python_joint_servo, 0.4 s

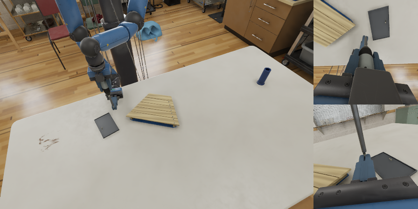R joints -38 -11 52 -116 -62 -36, 411 -183 77, 96 -26 -9, -26 -97 0, 2. L joints -50 30 73 0 -103 37, 424 -188 243, -1 0 -100, -22 -98 0, 33. Torso joints 821. Base. Camera 1102 -160 832, -61 20 -76, 38 92 -6
right.servo_j([-0.660, -0.191, 0.904, -2.033, -1.090, -0.625])
right.gripper.move(0.002)
left.servo_j([-0.864, 0.524, 1.276, 0.001, -1.804, 0.645])
left.gripper.move(0.033)
torso.move(0.821)
base.move(0.000, 0.000, 0.000)

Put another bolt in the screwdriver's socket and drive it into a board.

right.gripper.move(0.000)
left.servo_j([-0.864, 0.523, 1.265, 0.001, -1.792, 0.644])
left.gripper.move(0.000)
